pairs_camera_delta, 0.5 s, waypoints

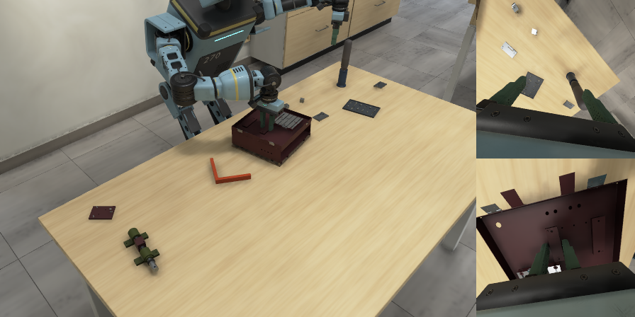R 113 -129 1624, -1 79 62, -82 -36 45, 27. L 434 -546 1850, 0 78 62, 28 -60 75, 110. Base. Camera 1768, 0 -78 -62

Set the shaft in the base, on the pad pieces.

R: position x=+0 y=-30 z=-22 grip=+10 | L: position x=+0 y=+0 z=+0 | base forward=+0 left=+0 turn_left=+0.0
